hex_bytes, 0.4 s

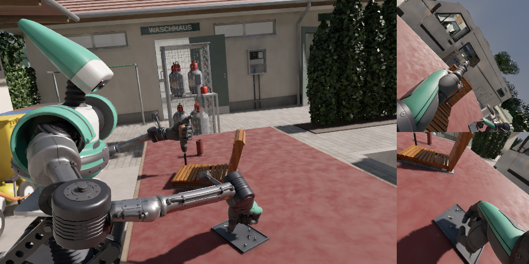R 65 456 707, -25 95 17, 56 0 83, 0, tips 18 36 106, 18 58 108, 6 43 74, -10 40 66, -21 39 59. L -78 263 1182, 39 -8 -92, -92 4 -40, 0, tips 68 -94 79, 22 -49 82, 5 -45 81, -11 -41 78, -29 -47 77. Base. Camera 481, -2 22 97, 100 9 0

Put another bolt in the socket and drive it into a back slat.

800800800800800800FFF8008008008008008008008008008008008008008008007F2807808800800800FF6800800800800800800800800800800800800800800800800800800
